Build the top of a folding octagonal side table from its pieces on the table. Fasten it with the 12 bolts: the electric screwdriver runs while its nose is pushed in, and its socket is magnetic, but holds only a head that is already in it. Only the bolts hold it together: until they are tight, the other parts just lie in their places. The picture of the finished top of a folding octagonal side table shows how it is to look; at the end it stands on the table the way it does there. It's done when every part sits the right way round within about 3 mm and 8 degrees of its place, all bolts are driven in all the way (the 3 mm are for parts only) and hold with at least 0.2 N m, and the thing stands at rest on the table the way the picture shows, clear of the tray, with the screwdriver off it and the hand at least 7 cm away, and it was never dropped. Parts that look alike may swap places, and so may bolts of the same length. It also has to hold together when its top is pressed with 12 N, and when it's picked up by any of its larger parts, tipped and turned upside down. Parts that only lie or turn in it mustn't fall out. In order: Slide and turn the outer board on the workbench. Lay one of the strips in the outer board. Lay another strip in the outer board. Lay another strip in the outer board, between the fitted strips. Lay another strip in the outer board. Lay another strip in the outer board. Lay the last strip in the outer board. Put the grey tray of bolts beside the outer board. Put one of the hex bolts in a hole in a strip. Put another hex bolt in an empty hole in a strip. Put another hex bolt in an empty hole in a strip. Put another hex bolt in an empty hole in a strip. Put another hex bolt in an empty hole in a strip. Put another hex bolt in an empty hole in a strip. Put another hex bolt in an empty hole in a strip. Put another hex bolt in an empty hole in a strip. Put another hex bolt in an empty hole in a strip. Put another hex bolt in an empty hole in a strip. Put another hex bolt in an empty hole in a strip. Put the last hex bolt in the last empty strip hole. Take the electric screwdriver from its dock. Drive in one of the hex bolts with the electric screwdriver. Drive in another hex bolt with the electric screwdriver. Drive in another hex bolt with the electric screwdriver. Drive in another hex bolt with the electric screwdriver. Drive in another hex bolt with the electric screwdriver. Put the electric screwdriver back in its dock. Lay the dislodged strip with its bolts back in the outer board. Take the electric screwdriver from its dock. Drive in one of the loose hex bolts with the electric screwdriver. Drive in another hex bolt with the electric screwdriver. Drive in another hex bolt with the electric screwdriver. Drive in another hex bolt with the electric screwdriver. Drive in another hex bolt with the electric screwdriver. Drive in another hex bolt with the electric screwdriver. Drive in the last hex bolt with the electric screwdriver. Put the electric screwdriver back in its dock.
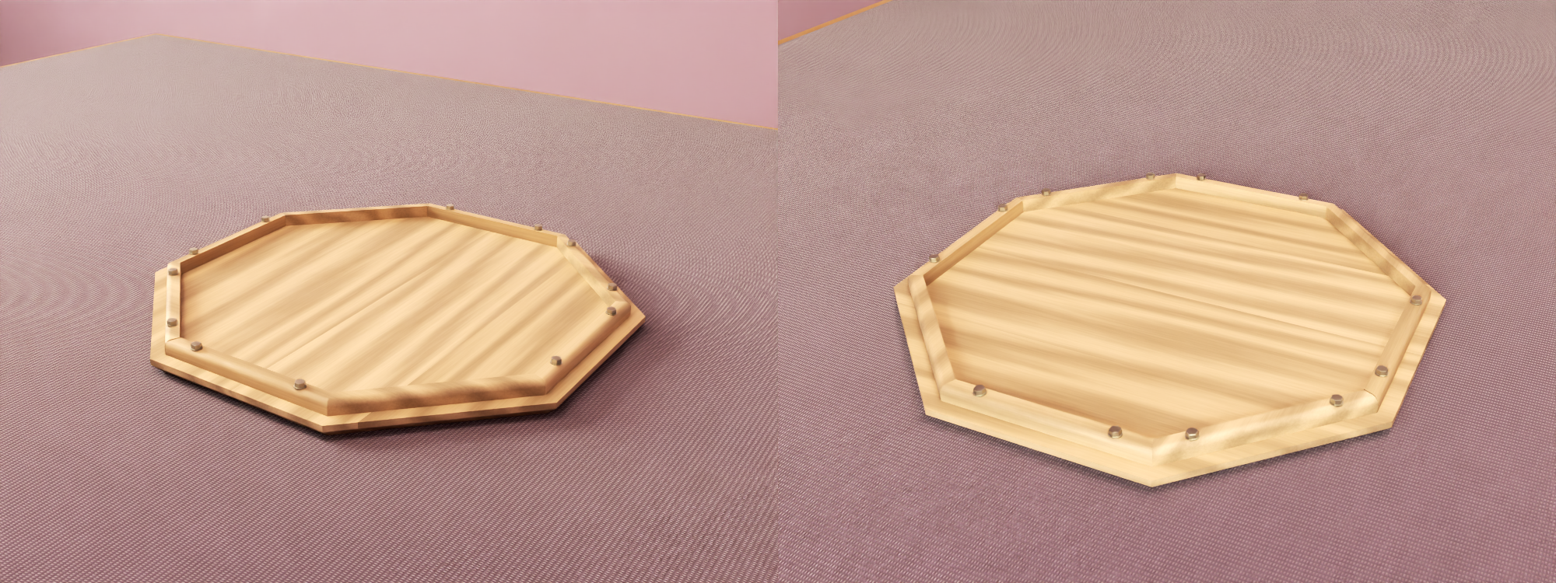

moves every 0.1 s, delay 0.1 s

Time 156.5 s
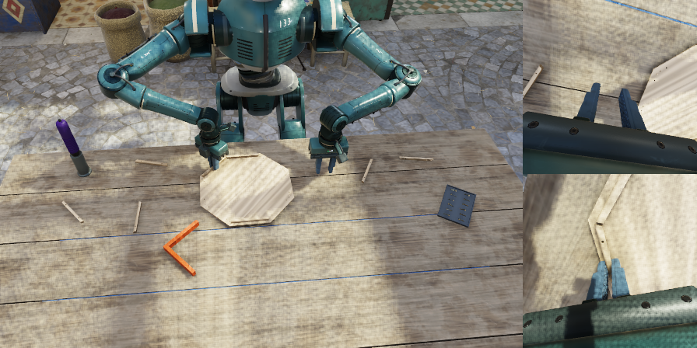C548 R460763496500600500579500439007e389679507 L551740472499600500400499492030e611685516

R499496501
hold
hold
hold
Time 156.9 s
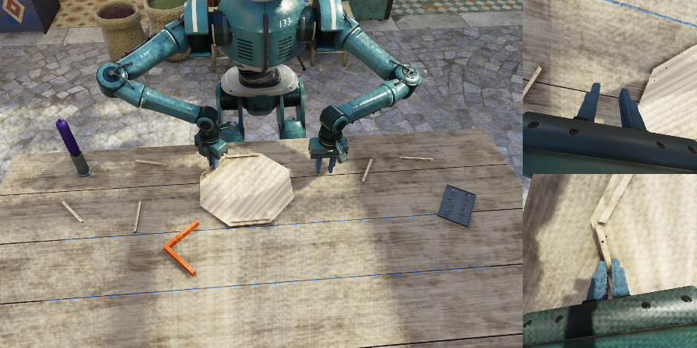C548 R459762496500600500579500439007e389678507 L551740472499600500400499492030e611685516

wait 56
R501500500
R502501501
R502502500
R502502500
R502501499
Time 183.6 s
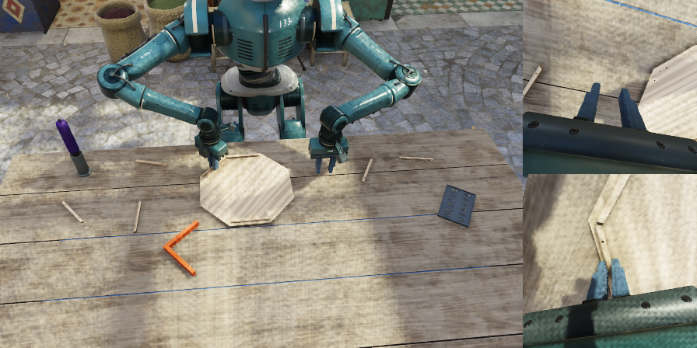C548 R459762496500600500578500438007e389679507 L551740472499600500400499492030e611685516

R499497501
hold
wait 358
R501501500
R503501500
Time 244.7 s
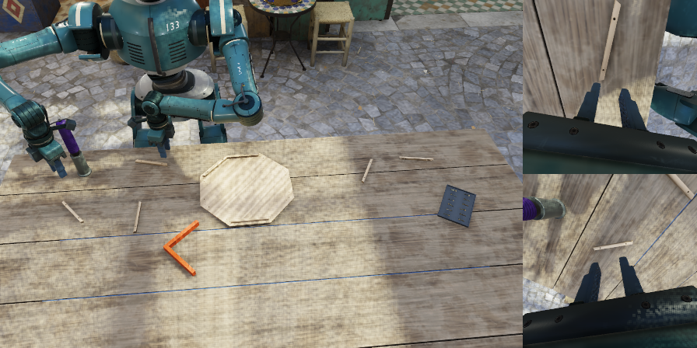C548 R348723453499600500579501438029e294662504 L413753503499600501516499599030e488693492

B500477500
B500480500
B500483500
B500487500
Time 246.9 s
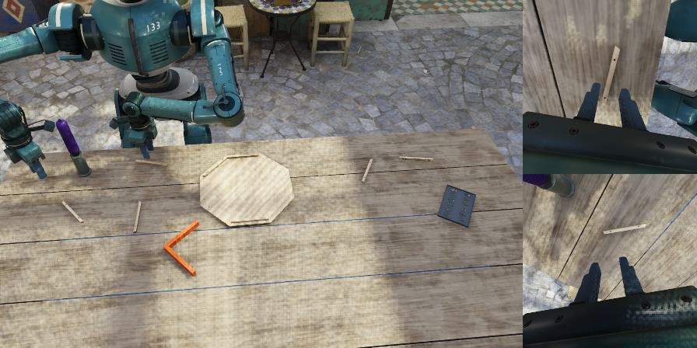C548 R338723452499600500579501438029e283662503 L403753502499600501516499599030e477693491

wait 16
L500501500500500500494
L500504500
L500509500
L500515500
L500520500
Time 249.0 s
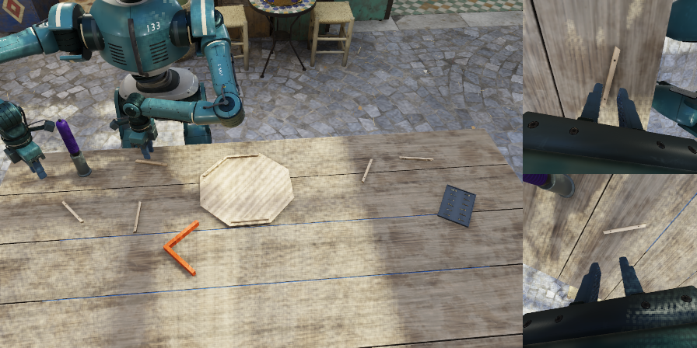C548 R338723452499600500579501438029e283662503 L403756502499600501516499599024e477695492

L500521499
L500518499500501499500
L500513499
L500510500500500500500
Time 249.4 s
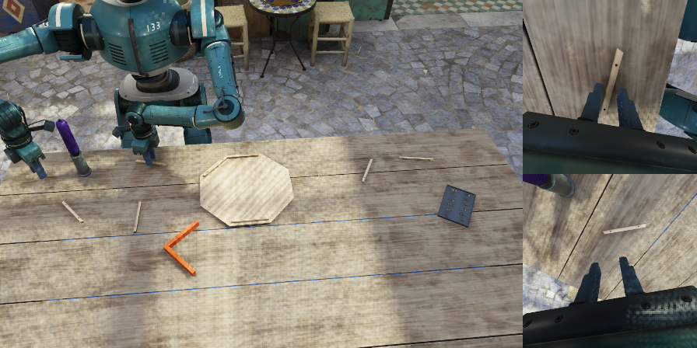C548 R338723452499600500579501438029e283662503 L403763501500600501517499599024e476698493

L501506500
hold
L500500500500500500476
hold
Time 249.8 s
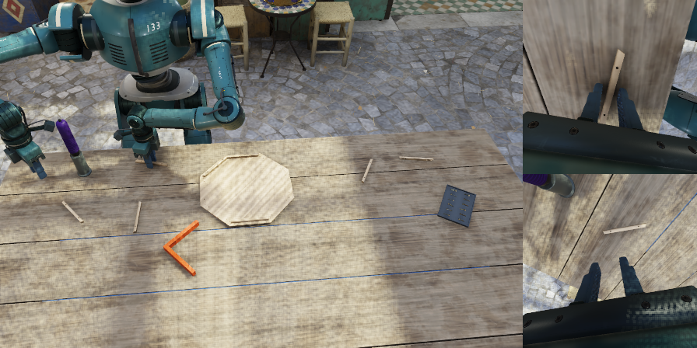C548 R338723452499600500579501438029e283662503 L403765502500600501517499599024e476699493

hold
hold
hold
hold
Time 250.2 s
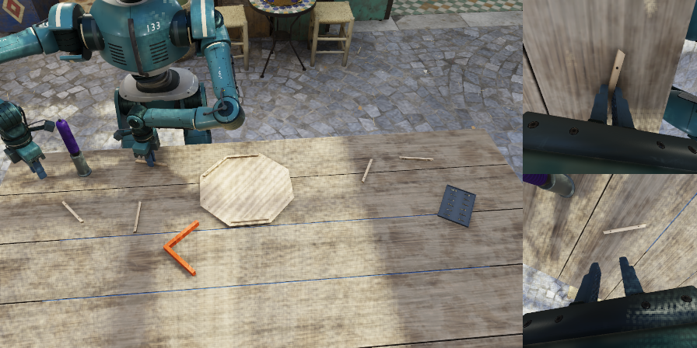C548 R338723452499600500579501438029e283662503 L403765502500600501517499599008e476699493

hold
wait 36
L500497500
L500492500
L502485498
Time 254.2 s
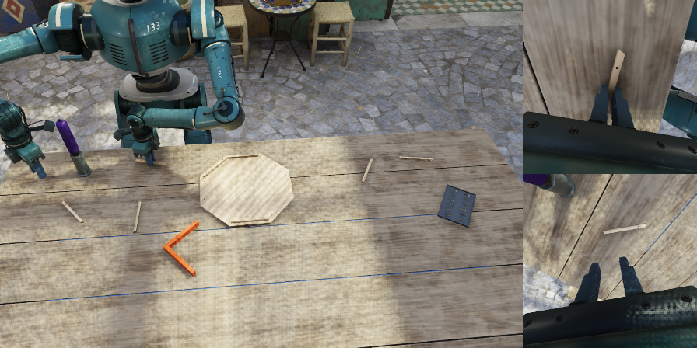C548 R338723452499600500579501438029e283662503 L403763502500600501517499599008e476698493

L506478495500501500500
L515478487500504500500
L526486477500507500500
L534493469500508500500
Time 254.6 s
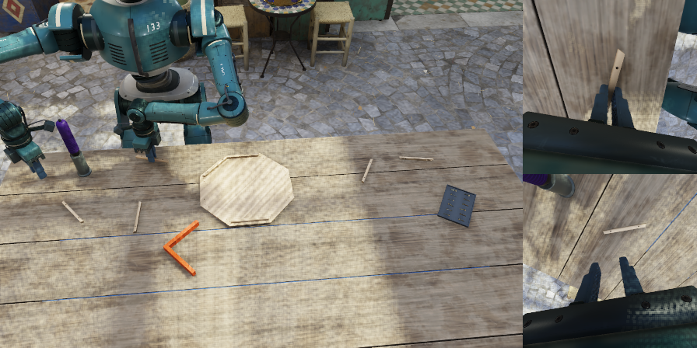C548 R338723452499600500579501438029e283662503 L411756495500600501523499597008e483692492

L538496466500508500500
L540496464500509500500
L539496465500509500500
L539496465500509500500
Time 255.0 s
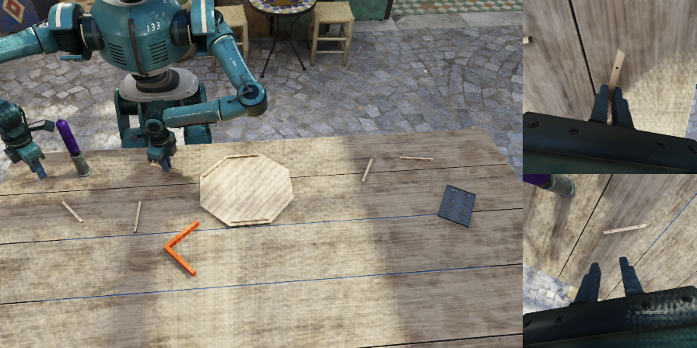C548 R338723452499600500579501438029e283662503 L427754480499600501535499593008e497685497

L539497465500509499500
L539498465500509500500
L540498466500509500500
L540498466500509500500
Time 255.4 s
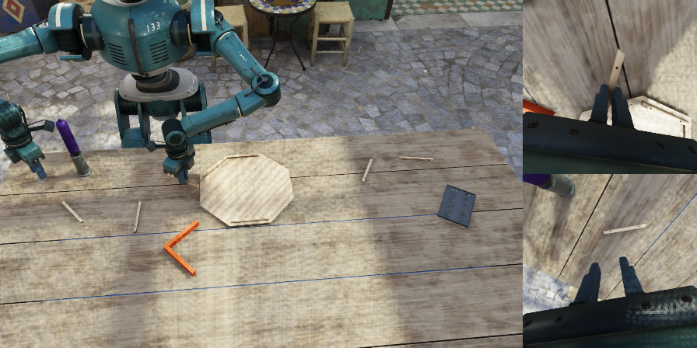C548 R338723452499600500579501438029e283662503 L442753467499600502546499589008e506680501

L538497465500509500500
L537497464500509500500
L537498465499509500500
L534501469499508499500
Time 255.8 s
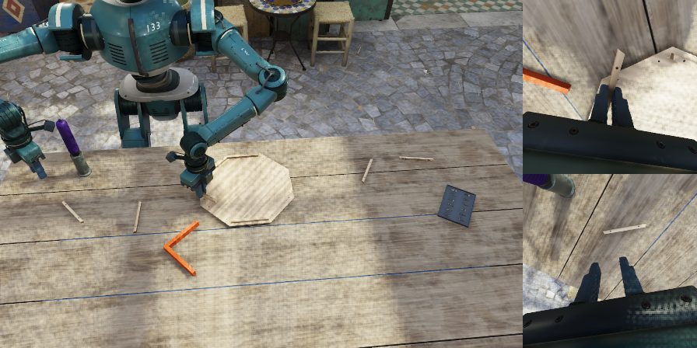C548 R338723452499600500579501438029e283662503 L457752452499600502557499582008e510678504

L526506476500507499500
L516511484500505500500
L507515493
L502514498
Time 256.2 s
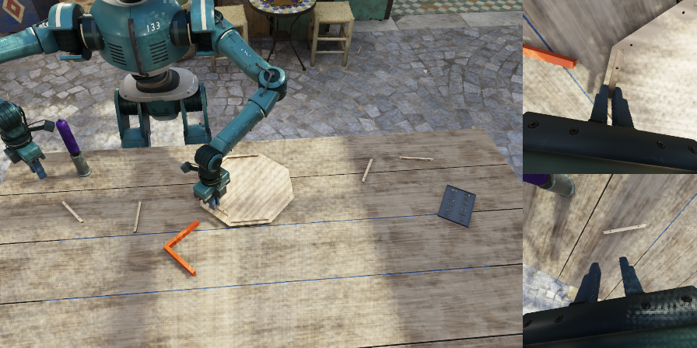C548 R338723452499600500579501438029e283662503 L465756445499600502563499578008e509680503

L500510500
L500506501
hold
hold
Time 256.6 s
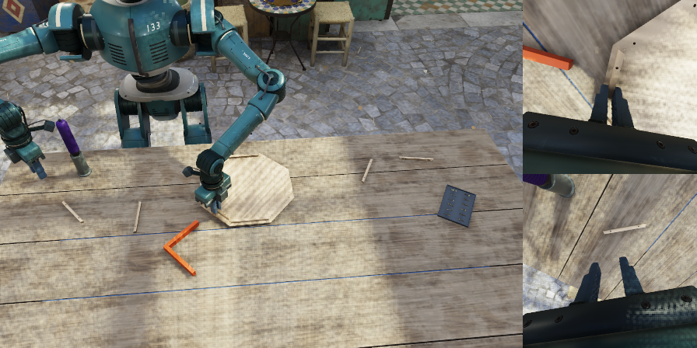C548 R338723452499600500579501438029e283662503 L465759445499600501563499578008e508681503

hold
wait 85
L500500499
L501502499
L502503499500501500500
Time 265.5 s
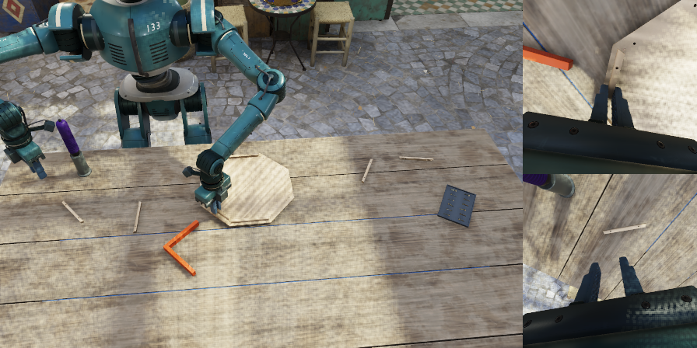C548 R338723452499600500579501438029e283662503 L465759445499600501563499578008e508681503

L502504499
L501504499
L500504500
L500503500
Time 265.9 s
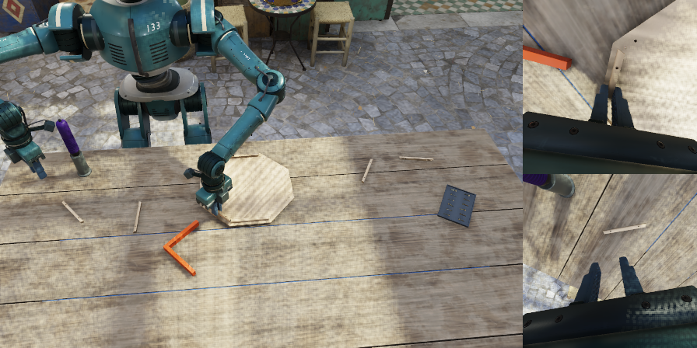C548 R338723452499600500579501438029e283662503 L466761445499600501563499577008e508682503

L501502500
L501502500
L501501501
L501501501
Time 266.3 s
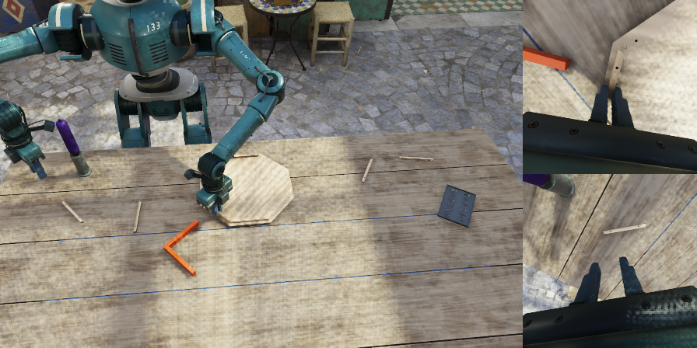C548 R338723452499600500579501438029e283662503 L466761445499600501563499577008e508682503

hold
L501501501
L501501501
L501502500
L501503500
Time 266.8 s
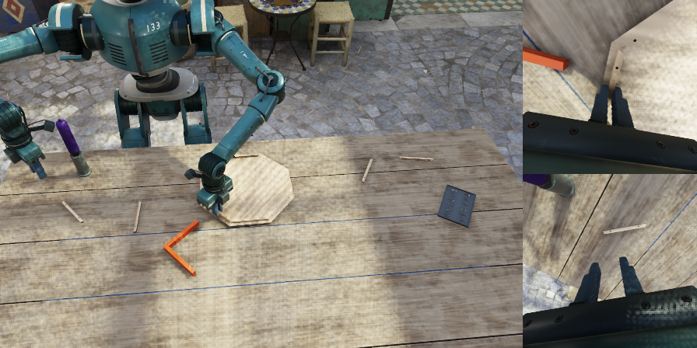C548 R338723452499600500579501438029e283662503 L466762445499600501563500577008e508682503

L501503500
L501503500
hold
L501502500
L501501500
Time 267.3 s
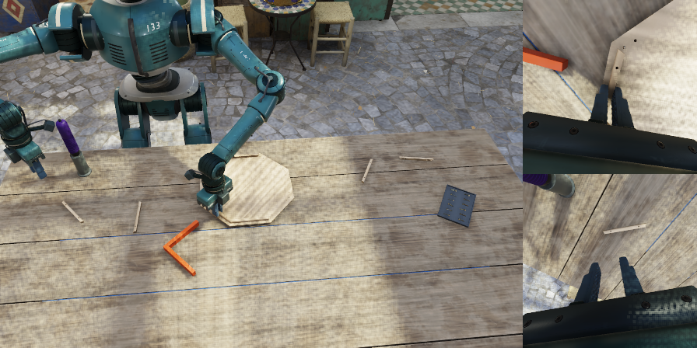C548 R338723452499600500579501438029e283662503 L466762445499600501563499577008e508682503

hold
hold
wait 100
L500500500500500500514
L500500500500500500512
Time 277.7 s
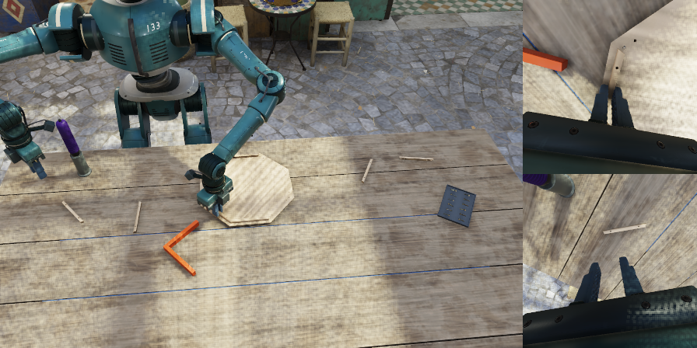C548 R338723452499600500579501438029e283662503 L466762445499600501563499577018e508682503

hold
hold
L500499500
L500495500
L499489500
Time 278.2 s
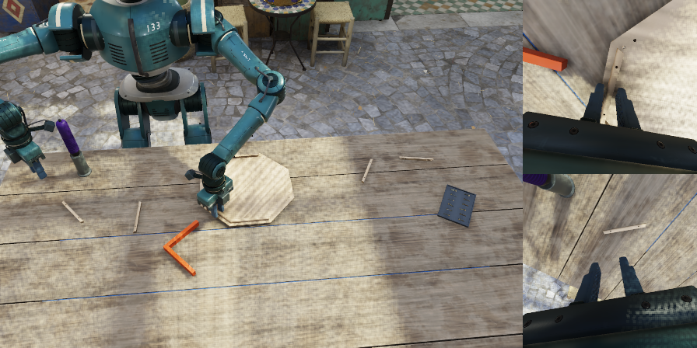C548 R338723452499600500579501438029e283662503 L466761445499600501563499577020e508682504

L493481500500502500500
L485477499500505500500
L470481498500511500500
L457488498500516500514
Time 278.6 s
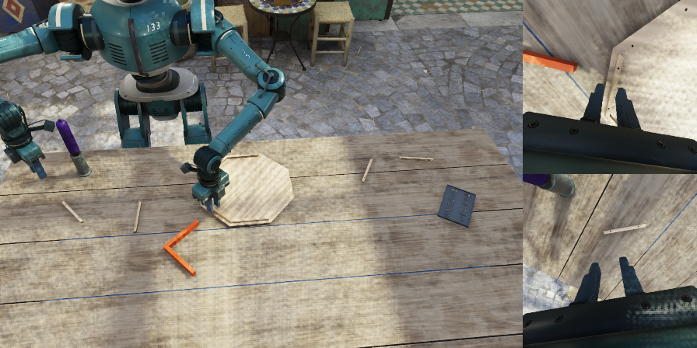C548 R338723452499600500579501438029e283662503 L457753445499600501572500570020e507679501

L449493497500519500500
L447495496500520500500
L446495497500520500500e463497479
L447494499500519500500
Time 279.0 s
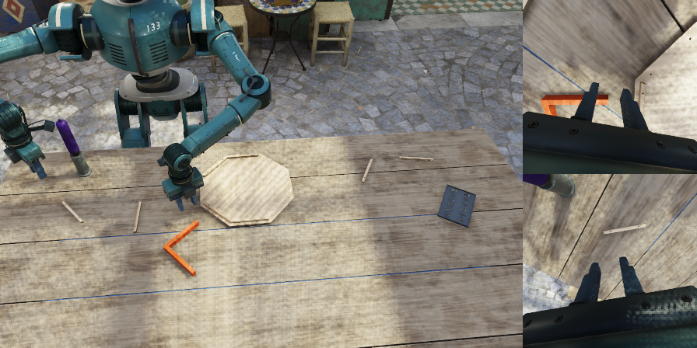C548 R338723452499600500579501438029e283662503 L435751443500600501588499547034e493679493

L447494499500519500500
L448495498500520500500
L448493498500520500500
L451493499500519500500
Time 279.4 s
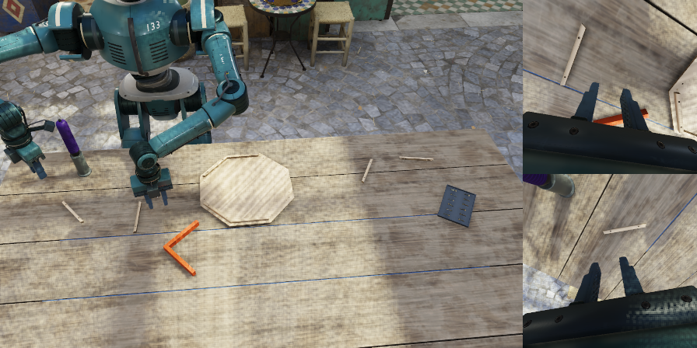C548 R338723452499600500579501438029e283662503 L413748443501600502598499520034e476678486

L458499500499516500500
L468507499499512500500
L482514499500506500500
L494516499500502501500
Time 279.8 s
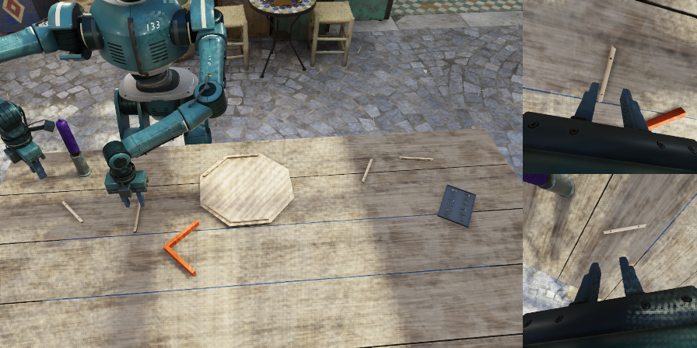C548 R338723452499600500579501438029e283662503 L401752442501600501600499506034e462680485

L500512499
L501507499
hold
L500501500
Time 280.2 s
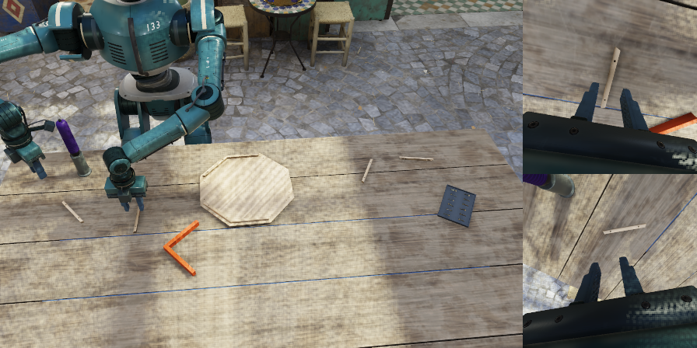C548 R338723452499600500579501438029e283662503 L401754442500600501600500506034e462682485

hold
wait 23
L500501500500500500490
L500504500
L500509500
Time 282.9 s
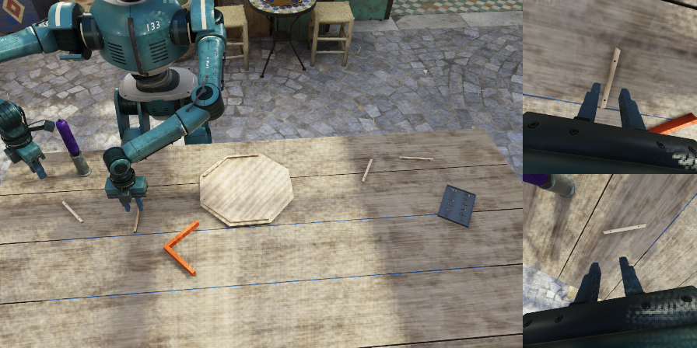C548 R338723452499600500579501438029e283662503 L401755442500600501600500506024e462682485

L501515500500500499500
L501519499
L500518499
L500514499
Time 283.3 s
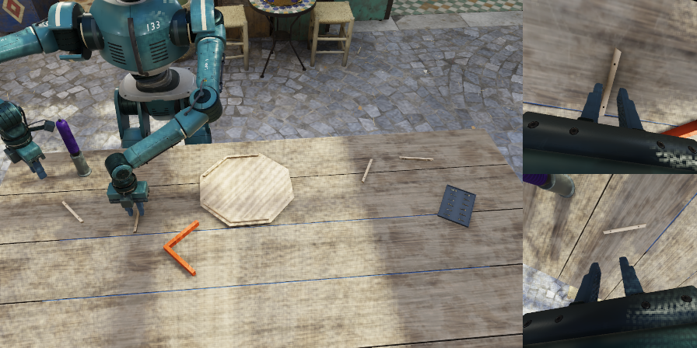C548 R338723452499600500579501438029e283662503 L402762442501600501600499506024e460685486

L500510500
L500507500
hold
L500501500
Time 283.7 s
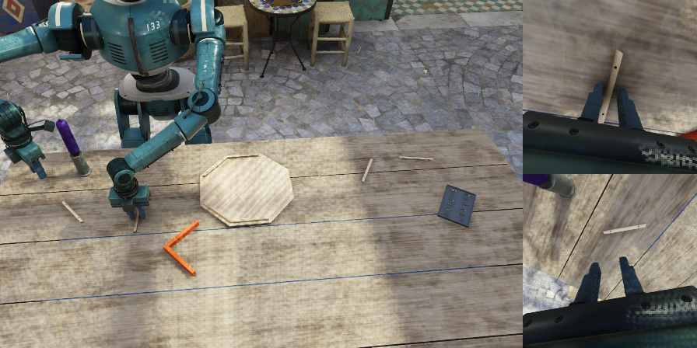C548 R338723452499600500579501438029e283662503 L402765442501600501600499506024e459687487

L500500500500500500476
hold
hold
hold
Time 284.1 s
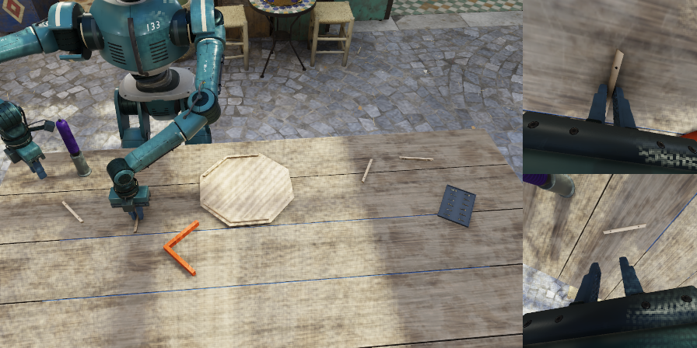C548 R338723452499600500579501438029e283662503 L402765442501600501600499506008e459687487

hold
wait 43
R501501500500502500500 L499497500
R502503499500506500500 L500492500
R503506499500513500500 L503483501
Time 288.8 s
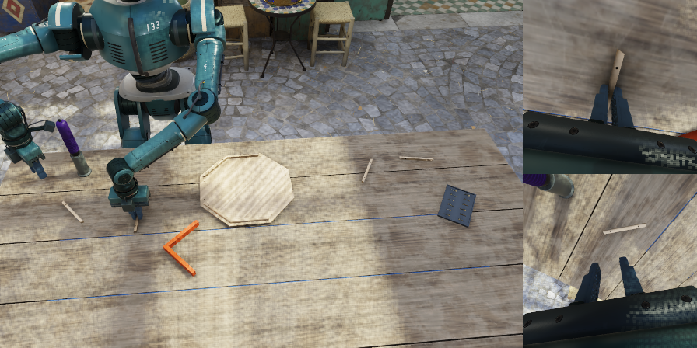C548 R338723452499600500576501435029e283662503 L402763442501600501600499506008e459686486

R505510498500519500500 L508477503
R507513498500526500500 L519479509
R508516497500531500500 L531485515500499500500
R508518497500534500500 L540492520
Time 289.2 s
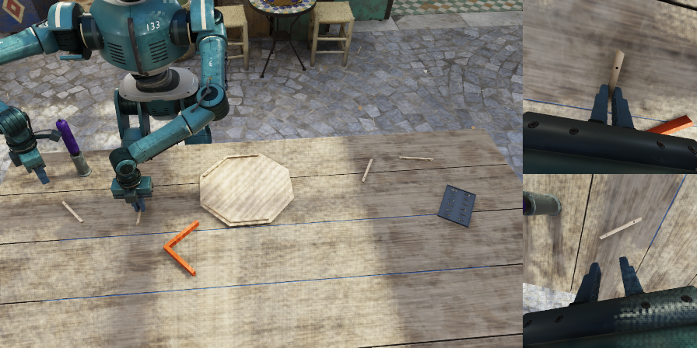C548 R341729451499600501549501413029e285664501 L409755445501600500600499506008e471681486

R508519497500536500500 L543495523501498500500
R509519498500536500500 L544496524
R509518498499536500500 L543496523501499500500
R509518497499536500500 L543497523501499500500
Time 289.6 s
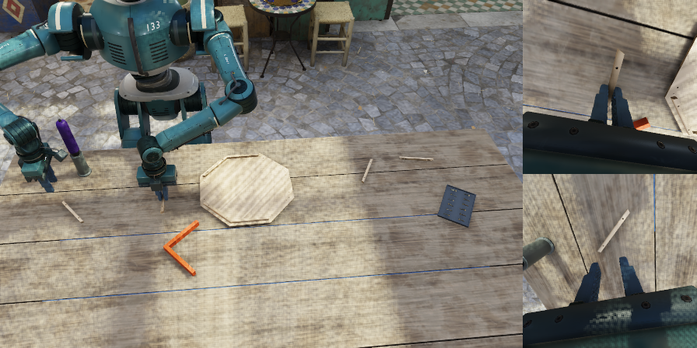C548 R344736449500600501500501400029e287667498 L427753455501600500600499508008e491679492

R508518496500536500500e508505492 L543497524501498500500
R508518495500535500500 L542496524
R508519496500535500500 L540497523500498500500
R507522498500530500500 L534503519
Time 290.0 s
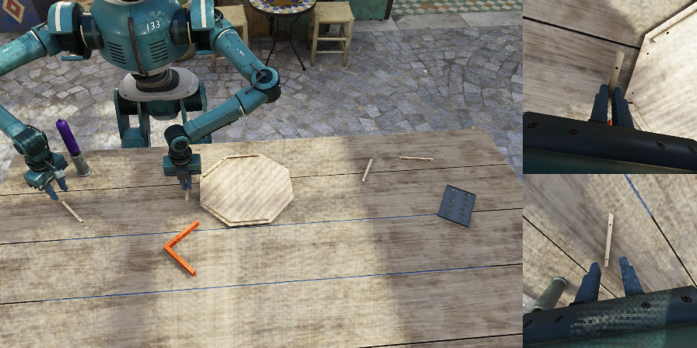C548 R348744447500600501450501413029e291670494 L444751465500600501599500510008e508676502

R506523499499522500500 L526510514
R504521500500513500500 L514514508
R501517499500505500500 L505515503
R500511499 L500512500
